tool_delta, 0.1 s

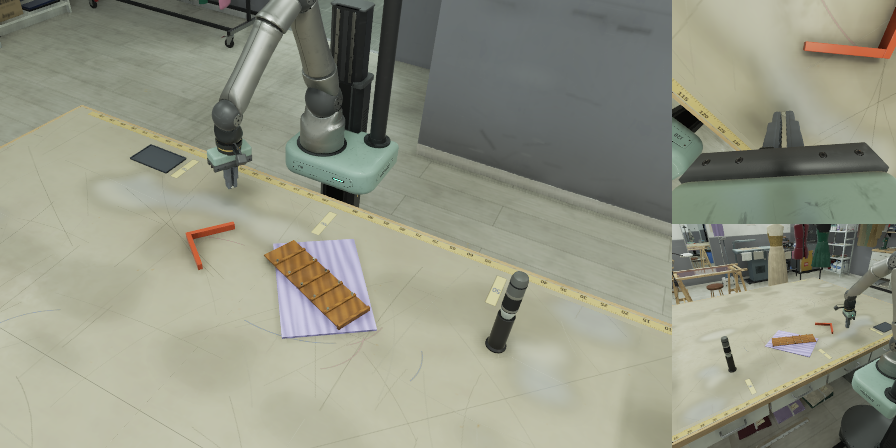R -244 943 1276, -3 100 7, -83 1 -56, 6. Base. Camera 1030, 3 65 76, 100 -5 0

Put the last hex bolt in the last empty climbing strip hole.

R548489496500515498494
